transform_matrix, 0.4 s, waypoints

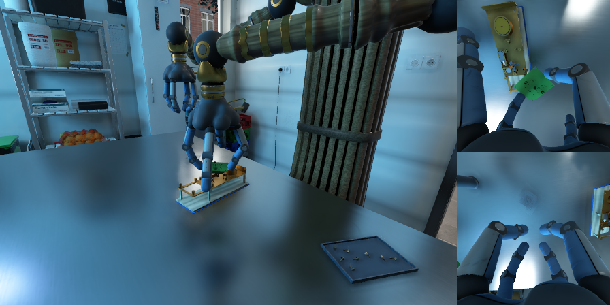R 561 -336 239, 0 0 -100, 78 62 0, 40, tips 0 -29 179, 30 0 179, 0 30 179, -30 1 179. L 650 64 131, -5 -3 -100, -74 67 2, 66, tips 0 43 178, 137 0 165, 0 -42 178, -134 0 167. Base. Camera 945 519 345, -57 -76 -32, -80 60 1
right matrix: -0.624 0.781 -0.001 0.561 0.781 0.624 0.001 -0.336 0.002 0.000 -1.000 0.239; gripper: 0.040; thumb: 0.000 -0.029 0.179; index: 0.030 0.000 0.179; middle: 0.000 0.030 0.179; ring: -0.030 0.001 0.179
left matrix: -0.667 -0.744 -0.047 0.650 -0.743 0.669 -0.029 0.064 0.053 0.015 -0.998 0.131; gripper: 0.066; thumb: 0.000 0.043 0.178; index: 0.137 0.000 0.165; middle: 0.000 -0.042 0.178; ring: -0.134 0.000 0.167
base: 0.000 0.000 0.000

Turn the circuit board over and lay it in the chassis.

right matrix: -0.624 0.781 -0.001 0.561 0.781 0.624 0.002 -0.336 0.002 0.000 -1.000 0.239; thumb: 0.000 -0.030 0.179; index: 0.031 0.000 0.179
left matrix: -0.852 -0.521 -0.058 0.673 -0.520 0.853 -0.029 0.031 0.064 0.005 -0.998 0.121; gripper: 0.063; thumb: 0.000 0.042 0.178; index: 0.140 0.000 0.164; middle: 0.000 -0.040 0.178
